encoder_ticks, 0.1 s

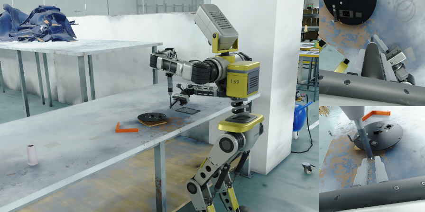R joints 26 32 -31 83 -77 66 -76, 467 -84 61, 8 92 -40, 100 -9 0, 14. L joints 97 -2 -92 66 -81 91 101, 467 -73 208, -1 -1 -100, 53 -85 1, 30. Torso joints 378. Base. Camera -794 1528 649, 62 -73 -27, -77 -64 -3
2347,2415,1690,2997,1174,2800,1180,14,3157,2022,1001,2803,1121,3080,3192,30,378,0,0,2048

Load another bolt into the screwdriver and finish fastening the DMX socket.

2347,2414,1689,2999,1173,2800,1181,14,3167,2035,1007,2809,1127,3091,3187,20,378,0,0,2048
